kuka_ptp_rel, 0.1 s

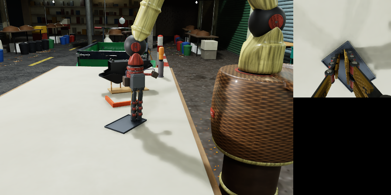R joints -7 22 40 96 0 22 -14, 528 66 24, 0 0 -100, -37 93 0, 12. Torso joints 222. Base. Camera 461 969 400, 2 -95 -31, -100 -3 1

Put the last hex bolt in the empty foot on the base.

; hold
